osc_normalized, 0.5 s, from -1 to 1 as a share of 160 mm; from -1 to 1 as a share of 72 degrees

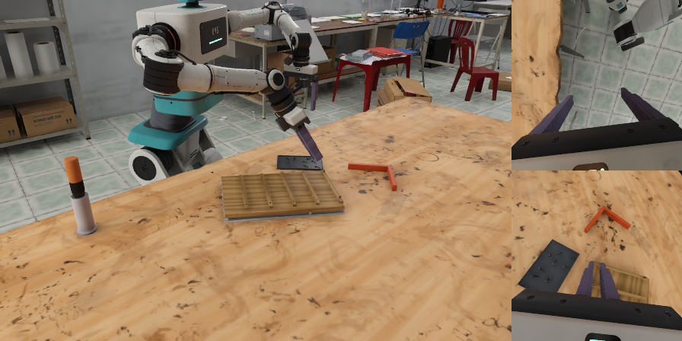R 554 -206 82, 50 18 -85, 56 -82 15, 15. L 376 299 62, 0 1 -100, -97 23 0, 116. Base. Camera 751 -1279 580, -30 84 -45, 94 34 0

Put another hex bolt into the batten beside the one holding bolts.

[-0.238, 0.274, 0.010, -0.409, 0.143, 0.232, 0.75, 0.000, 0.000, 0.000, 0.000, 0.000, 0.000, -0.81, 0.000, 0.000, 0.000]
